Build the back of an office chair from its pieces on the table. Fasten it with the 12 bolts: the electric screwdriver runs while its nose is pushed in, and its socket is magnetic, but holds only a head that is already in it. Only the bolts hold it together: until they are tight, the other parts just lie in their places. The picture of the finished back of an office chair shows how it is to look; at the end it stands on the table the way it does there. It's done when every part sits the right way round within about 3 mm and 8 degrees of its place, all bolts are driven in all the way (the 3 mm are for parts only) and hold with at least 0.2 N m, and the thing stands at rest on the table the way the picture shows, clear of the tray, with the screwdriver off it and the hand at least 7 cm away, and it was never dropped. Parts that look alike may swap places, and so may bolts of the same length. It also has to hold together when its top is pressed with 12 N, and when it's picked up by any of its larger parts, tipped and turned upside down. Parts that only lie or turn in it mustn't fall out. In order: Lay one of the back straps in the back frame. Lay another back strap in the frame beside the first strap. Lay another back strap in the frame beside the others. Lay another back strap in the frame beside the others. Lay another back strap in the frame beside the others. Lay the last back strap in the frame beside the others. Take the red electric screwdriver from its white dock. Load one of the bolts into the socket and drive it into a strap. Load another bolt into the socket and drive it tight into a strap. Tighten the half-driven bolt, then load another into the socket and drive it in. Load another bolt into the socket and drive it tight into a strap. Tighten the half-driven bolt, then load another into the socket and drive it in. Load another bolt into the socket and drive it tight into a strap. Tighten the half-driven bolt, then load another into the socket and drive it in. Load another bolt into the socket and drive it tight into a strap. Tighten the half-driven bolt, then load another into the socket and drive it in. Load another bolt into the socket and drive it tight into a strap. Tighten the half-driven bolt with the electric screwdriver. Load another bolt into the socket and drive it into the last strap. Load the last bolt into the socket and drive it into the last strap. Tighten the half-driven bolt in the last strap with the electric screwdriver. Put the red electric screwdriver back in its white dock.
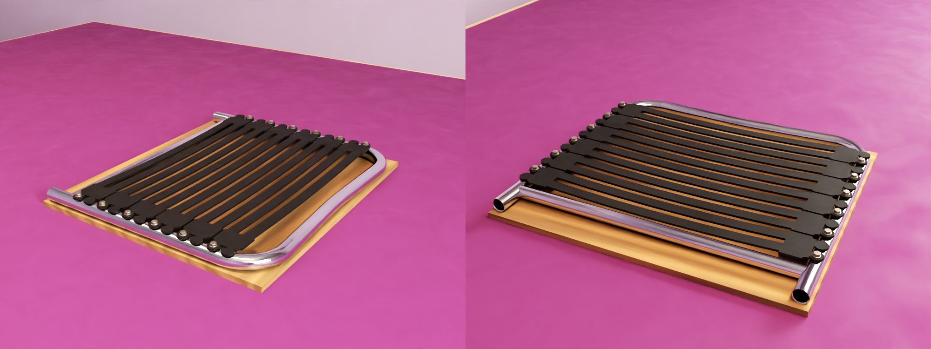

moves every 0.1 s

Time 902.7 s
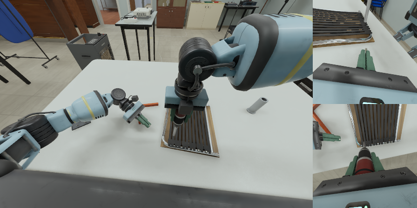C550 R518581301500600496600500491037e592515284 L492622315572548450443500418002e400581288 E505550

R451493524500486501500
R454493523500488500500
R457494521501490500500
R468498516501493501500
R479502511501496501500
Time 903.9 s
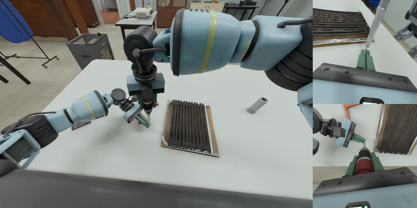C550 R493580314500600496599501513037e566519291 L492622315572548450443500418002e400581288 E505550

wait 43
R500500500
R500505499
R500508499
R501507499e499500500 L500499500
R500504500500502500500
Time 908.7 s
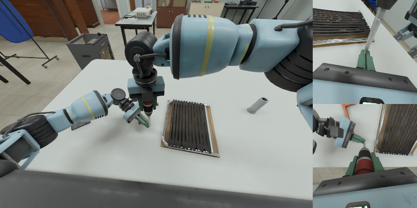C550 R493583314500600496599501513037e566519291 L492621315572548450443499418002e400580287 E505550

R500501500500509500500
R499500500500516500500
R500500500500519500500
R500500499500519500500
R499499499500519500500
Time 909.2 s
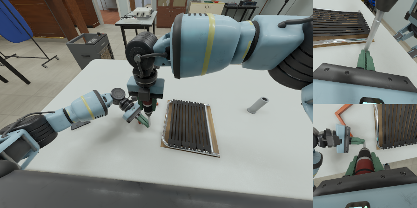C550 R492583313499600497598501482037e566518291 L492621315572548450443500418002e400580288 E505550

R499500500500519500500
R499499500500519500500
R500499500500519500500 L500500500
R500499500500519500500
R500499500500518500500
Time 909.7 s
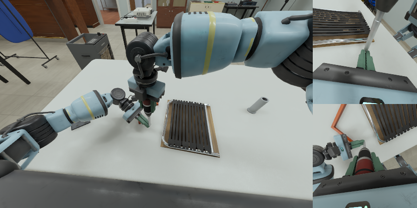C550 R492583314498600497586501449037e566516290 L492621315572548450443500418002e400580288 E505550

R499499500500518500500
R499499500500519500500
R499499500500519500500
R499499500500518500500
R500499500500518500500
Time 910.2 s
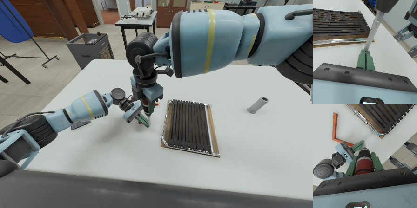C550 R492583314497600498564500423037e565514290 L492621315572548450443500418002e400580288 E505550

R500499500500517501500
hold
R500498500500502500500
hold
R499499500500500500500
